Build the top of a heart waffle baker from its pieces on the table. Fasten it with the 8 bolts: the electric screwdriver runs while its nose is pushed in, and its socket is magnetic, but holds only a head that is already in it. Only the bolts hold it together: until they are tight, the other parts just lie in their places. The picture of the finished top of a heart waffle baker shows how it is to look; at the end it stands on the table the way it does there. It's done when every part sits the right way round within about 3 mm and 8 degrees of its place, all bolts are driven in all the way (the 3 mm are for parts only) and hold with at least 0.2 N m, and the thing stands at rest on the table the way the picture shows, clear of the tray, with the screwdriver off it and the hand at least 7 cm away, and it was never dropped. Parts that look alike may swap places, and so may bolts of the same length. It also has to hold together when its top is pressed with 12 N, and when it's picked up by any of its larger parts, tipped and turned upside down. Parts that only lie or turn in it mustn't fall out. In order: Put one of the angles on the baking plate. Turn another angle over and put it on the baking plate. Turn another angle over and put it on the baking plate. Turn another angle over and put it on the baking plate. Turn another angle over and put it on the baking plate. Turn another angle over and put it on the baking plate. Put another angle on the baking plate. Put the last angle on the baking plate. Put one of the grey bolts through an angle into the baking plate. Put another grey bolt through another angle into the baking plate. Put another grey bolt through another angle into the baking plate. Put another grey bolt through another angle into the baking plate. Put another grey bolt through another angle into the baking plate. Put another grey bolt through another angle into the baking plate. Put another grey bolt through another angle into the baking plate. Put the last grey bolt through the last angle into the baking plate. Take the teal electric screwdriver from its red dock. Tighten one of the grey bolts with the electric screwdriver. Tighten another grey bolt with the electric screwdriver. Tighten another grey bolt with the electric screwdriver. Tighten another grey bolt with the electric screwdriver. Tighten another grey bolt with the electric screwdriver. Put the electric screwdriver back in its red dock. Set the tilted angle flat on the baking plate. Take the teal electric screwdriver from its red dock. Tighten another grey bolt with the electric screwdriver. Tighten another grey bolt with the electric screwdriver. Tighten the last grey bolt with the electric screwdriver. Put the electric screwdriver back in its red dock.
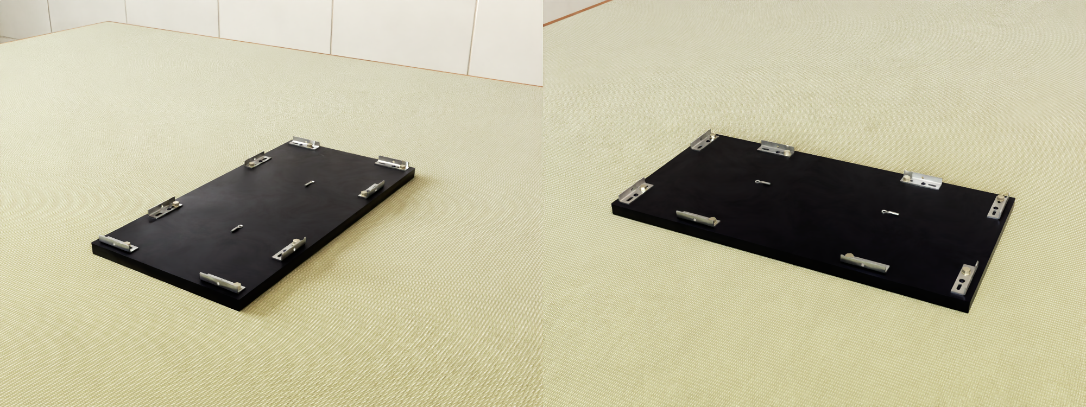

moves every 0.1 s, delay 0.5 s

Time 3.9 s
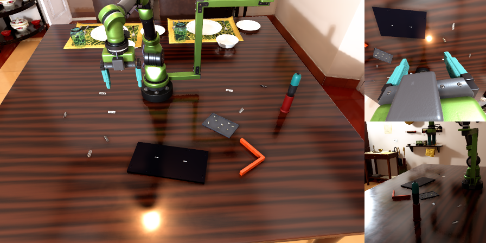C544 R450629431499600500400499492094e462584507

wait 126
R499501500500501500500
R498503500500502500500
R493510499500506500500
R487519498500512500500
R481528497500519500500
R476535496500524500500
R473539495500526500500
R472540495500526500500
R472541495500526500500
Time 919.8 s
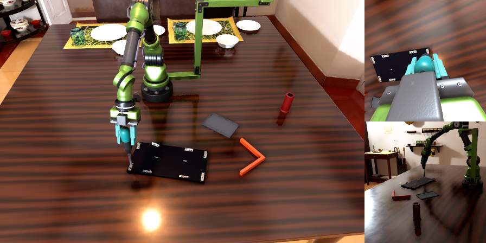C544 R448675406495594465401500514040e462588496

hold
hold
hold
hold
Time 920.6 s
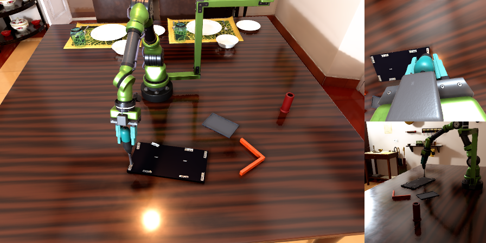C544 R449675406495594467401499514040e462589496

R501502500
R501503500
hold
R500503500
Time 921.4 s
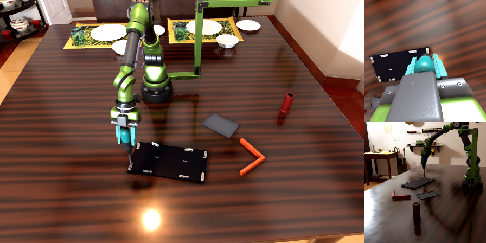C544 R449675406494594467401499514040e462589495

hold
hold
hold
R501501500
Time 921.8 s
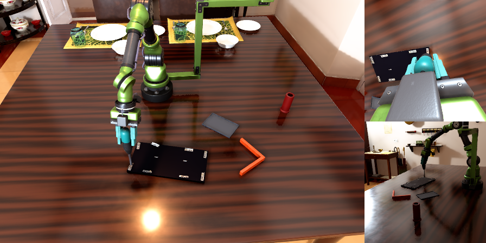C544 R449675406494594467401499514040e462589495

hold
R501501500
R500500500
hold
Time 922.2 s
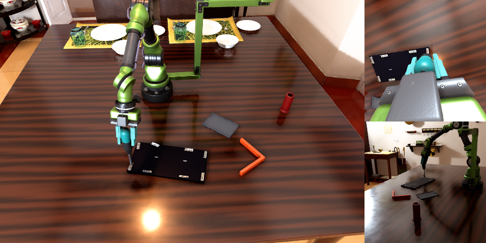C544 R449676406495594467401499514040e462589495

hold
R501500500
R501499500
hold
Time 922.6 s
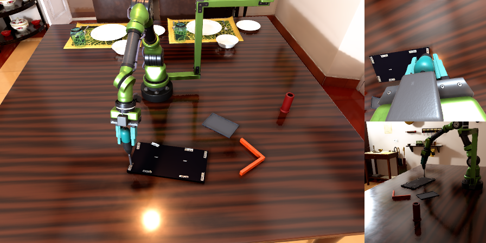C544 R449675406494594467401499514040e462589495

hold
hold
hold
hold
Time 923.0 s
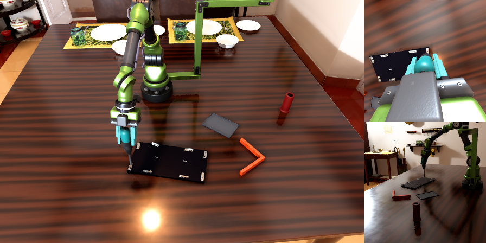C544 R449675406494594467401499514040e462589495

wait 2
R500500500
R500502500
R500503500
R500505500
hold
R501504500
R501505500
hold
R500505500
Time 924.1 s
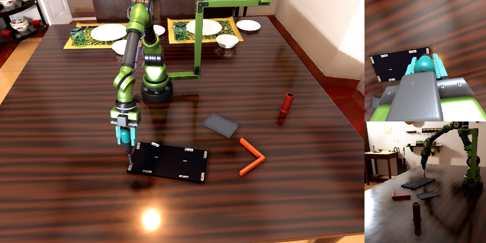C544 R449675406494594467401499514040e462589495

hold
hold
R501505501
hold
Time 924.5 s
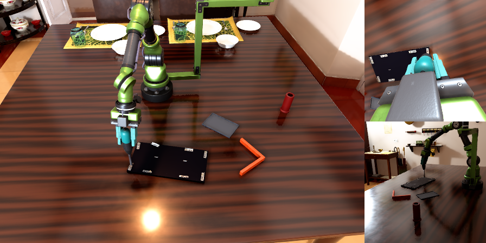C544 R449676406494594467401499514040e462589495

R500505500
R500505500
hold
hold
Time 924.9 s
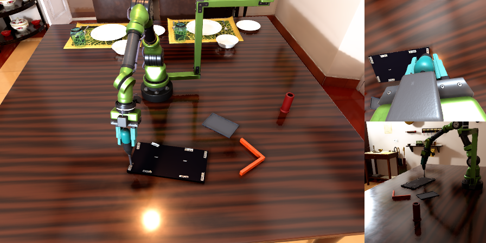C544 R449676406494594467401499514040e462589495

R501505500
hold
hold
R500505500
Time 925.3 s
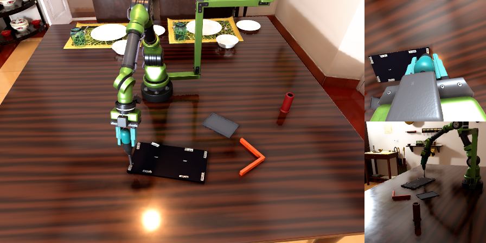C544 R449676406494594467401499514040e462589495

hold
hold
hold
R501505500
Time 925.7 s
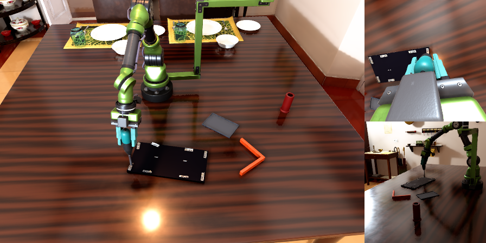C544 R449676406494594467401499514040e462589495

hold
hold
R500505501
hold
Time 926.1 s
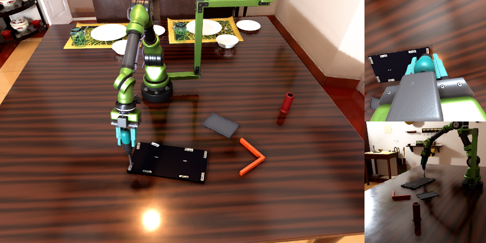C544 R449677406494594467401499514040e462589495

hold
R501505500
hold
hold
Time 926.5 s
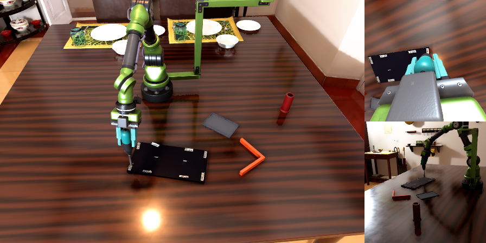C544 R449677406494594467401499513040e462589495

hold
hold
hold
hold
hold
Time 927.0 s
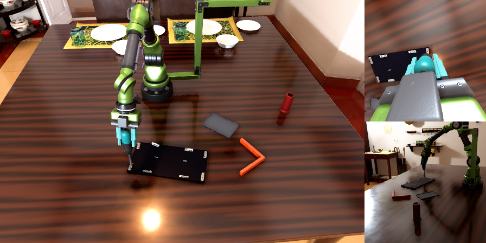C544 R449677406494594467401499514040e462589495

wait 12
R502502499500500502500
R505499498501500504500
R509500498501500508500
R513502498501500511500
R515503497501500514500
R516504497502500514500
R515504498502500513500e525507492
R513504498501500512500
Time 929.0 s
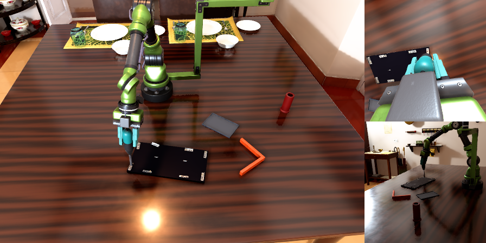C544 R450676406489594468401494514040e464589494

R510503499500500509500
R506501499500500506500
hold
hold
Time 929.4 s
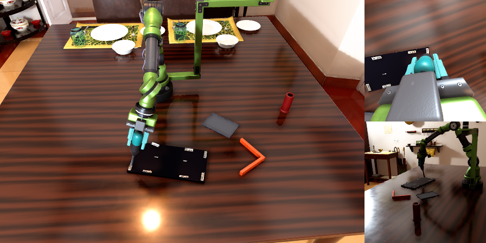C544 R457677405469591471405472513040e472591492

R501497499
R502495499
R501492500499499500500
R499490501499499497500
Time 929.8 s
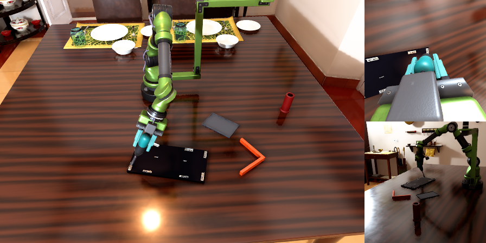C544 R461678404458587472409461513040e480593490

R496485501500499494500
R496482500500499491500
R501486496499497488500
R506492491499495487500
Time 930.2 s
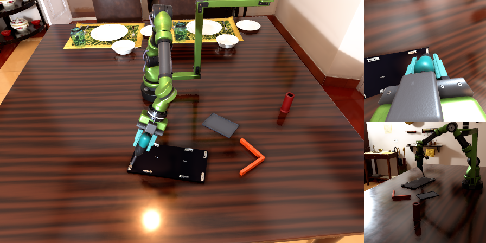C544 R462678404459587472409461513040e480593490

R512494488499494488500
R516496487499493488500
R514497489499493488500
R510498491499495490500
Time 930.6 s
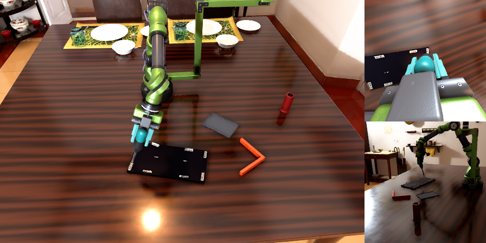C544 R460672404467590471406469512040e476591493

R506499494499497494500
R503499498499498497500
hold
R500499500500500499500
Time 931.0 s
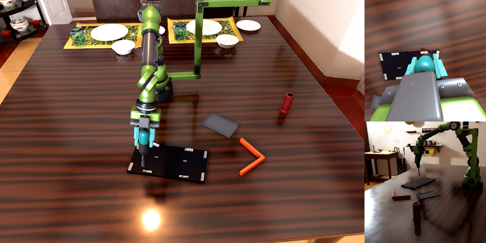C544 R466669399490594467400491502040e471591492

hold
hold
hold
hold
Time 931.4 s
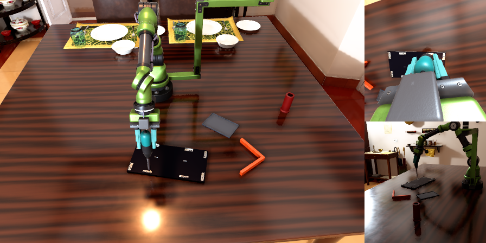C544 R468669397500594466400499498040e468591490

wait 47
R498499500500500499500
R496500501500500497500
R493503502499500494500
R489505503498500491500
R487507504498500489500
R486507505498500488500
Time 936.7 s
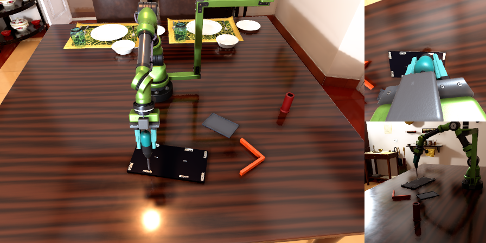C544 R468669397501594466400500498040e468591490

R486507504498500489500
R487506503498500491500
R491504502499500494500
R495502502500500497500
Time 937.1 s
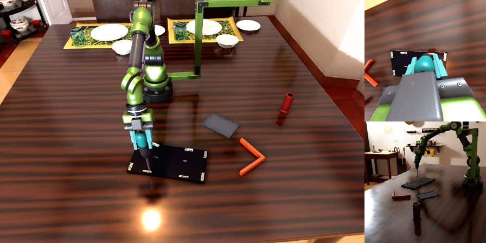C544 R464671398511593465401511498040e464591491

hold
R500499500
hold
hold
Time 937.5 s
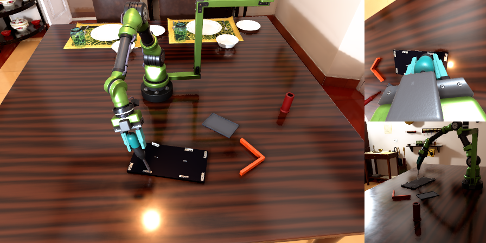C544 R458675399525589462403526497040e456591491

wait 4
R500499500499500499500
hold
R499499500500500500500
R500499500
hold
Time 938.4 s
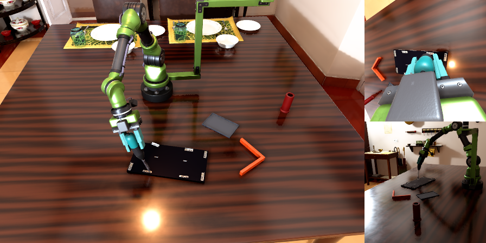C544 R458675400526589462404527497040e455592491

R500500500
hold
hold
hold
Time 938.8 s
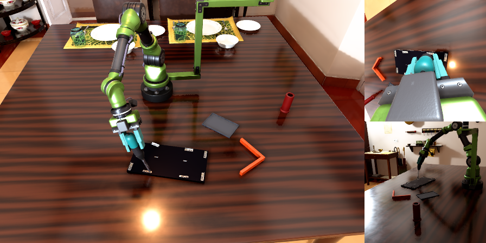C544 R458675400527588462404528497040e455592491

R500500500
hold
hold
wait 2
R500500501
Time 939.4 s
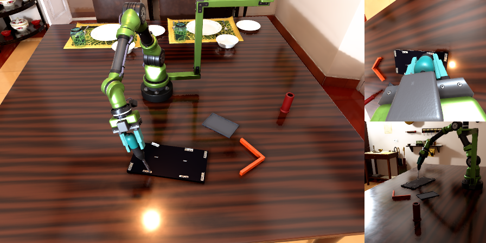C544 R458675400527588462404528497040e455592491

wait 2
R501500500
R502500500
R502500500
R502500500
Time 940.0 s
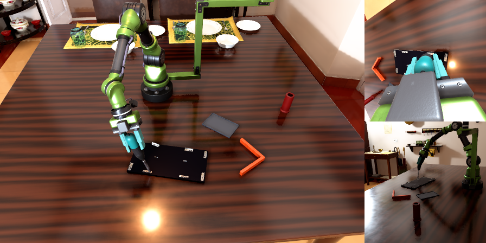C544 R458676400527588462404528497040e455592491

R502500500
R503500500
hold
R502500500
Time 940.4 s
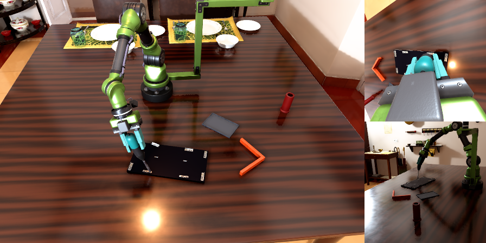C544 R458676400527588462404528497040e455592491

hold
R502499500
hold
hold
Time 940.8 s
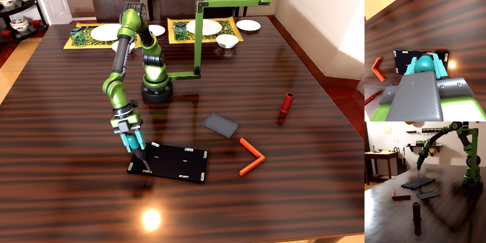C544 R459676400526589462404527497040e455592491

hold
hold
hold
hold
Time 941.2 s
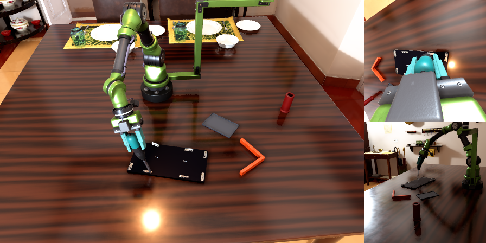C544 R459676400526589462404527497040e456592491

hold
R502499499500500499500
R502499499500500500500
R504499499500500502500
R507499499501500505500
R509499498501500507500
R510499498501500508500
R510500498501500508500
R510500498502500508500
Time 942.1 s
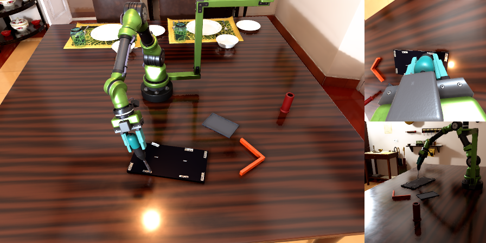C544 R459675399525589462403526497040e456592491

R509499498501500508500
R509499499501500508500
R506499499501500505500
R503499499501500503500
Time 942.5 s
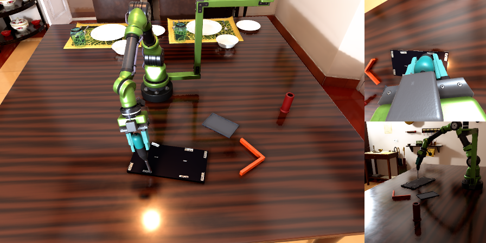C544 R463675399515592464401515497040e461591491

R501500500
hold
hold
hold
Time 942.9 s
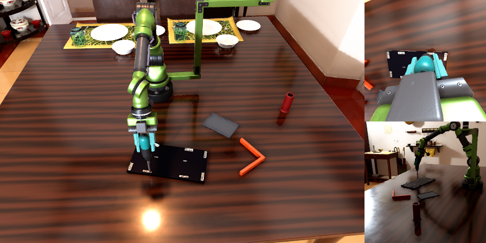C544 R467675398503594466400502498040e467592490

hold
hold
hold
hold
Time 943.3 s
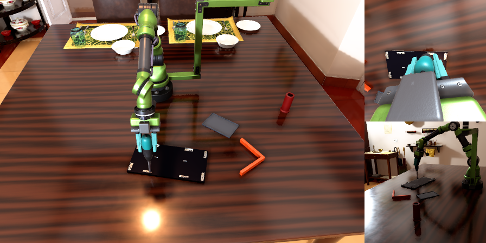C544 R468675398501594466400500498040e468592489

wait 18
R500501500
R500503500
R500504500
R500504500
R500504500
R500504500
R500504500
R500505500
hold
hold
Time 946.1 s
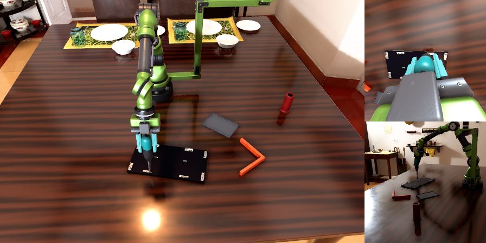C544 R468675398501594466400500498040e468592489

hold
R500505500
hold
hold
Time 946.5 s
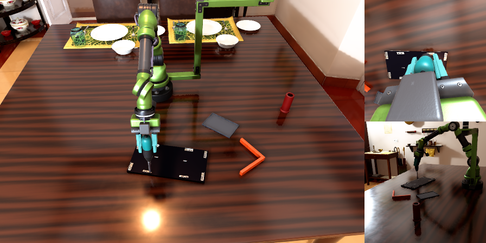C544 R468676398501594467400500498040e468592489

hold
hold
hold
R500505501
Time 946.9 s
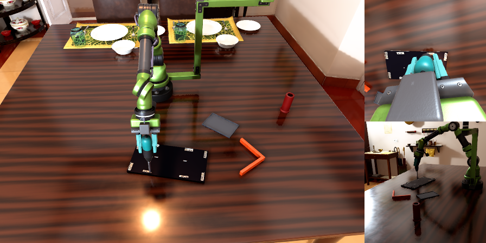C544 R468676398501594467400500498040e468592489

hold
hold
hold
hold
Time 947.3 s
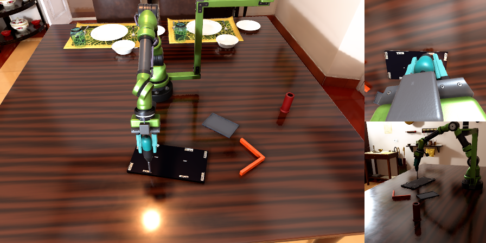C544 R468676398501594467400500498040e468592489

R500505500
hold
R500505500
hold
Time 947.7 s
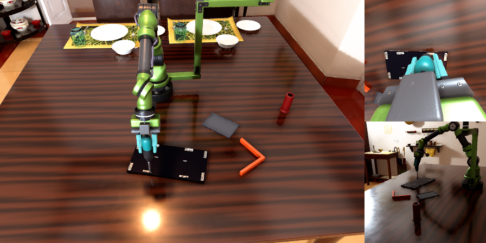C544 R468676398501594466400500498040e468592489

hold
R500505500
R500506500
hold
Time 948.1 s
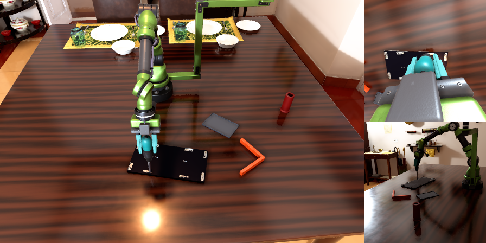C544 R468676398501594466400500498040e468592489

hold
hold
hold
hold
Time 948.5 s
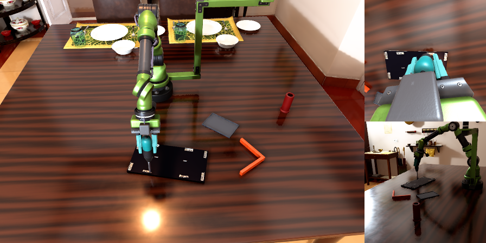C544 R468677398501594467400500498040e468592489

hold
hold
hold
hold
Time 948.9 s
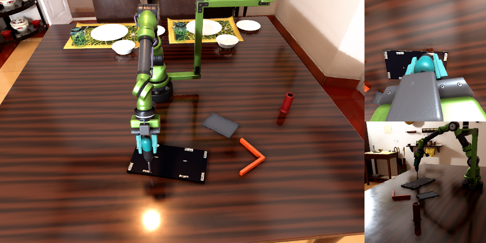C544 R468677398501594467400500497040e468592489

hold
hold
hold
hold
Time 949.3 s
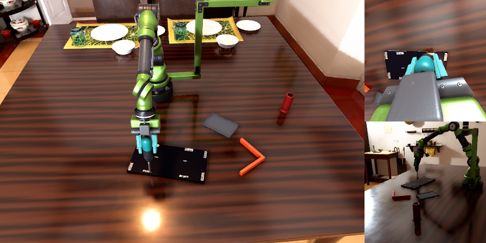C544 R468677398501594467400500498040e468592489

hold
hold
hold
hold
